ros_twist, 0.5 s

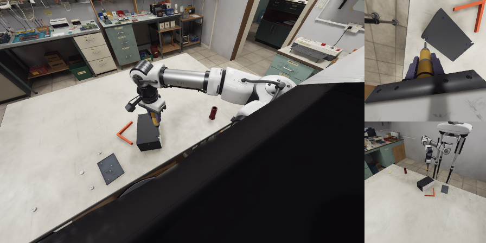R 606 -129 259, 0 0 -100, 88 47 0, 30. Base. Head -32 52. Camera 233 -40 705, 51 -33 -79, -53 -85 0

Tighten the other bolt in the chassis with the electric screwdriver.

twist: {linear: {x: -0.008, y: 0.011, z: -0.001}, angular: {x: 0.00, y: 0.00, z: 0.00}}
gripper: {position: 0.000}
cmd_vel: {linear: {x: 0.000, y: 0.000}, angular: {z: 0.000}}
head: {pan: 0.00, tilt: 0.00}
